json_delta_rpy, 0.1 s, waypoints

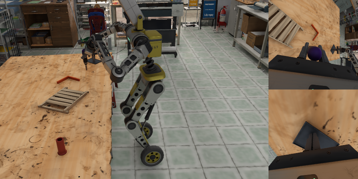R 373 -523 775, 0 0 -100, 100 -2 0, 2. L 458 81 1059, 46 -55 -69, -26 -83 49, 32. Base. Camera 433 1784 1664, -17 -87 -47, -98 20 -2

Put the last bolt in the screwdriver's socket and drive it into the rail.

{"right": {"position": {"x": 0.4, "y": 1.0, "z": 5.0}, "rotation": {"roll": 0.0, "pitch": 0.0, "yaw": -0.1}, "grip": 0.03}, "left": {"position": {"x": 0.1, "y": 0.7, "z": 0.6}, "rotation": {"roll": 0.1, "pitch": -0.2, "yaw": 0.6}, "grip": 0.00}, "base": {"forward": 0.1, "left": 0.0, "turn_left": 0.0}}
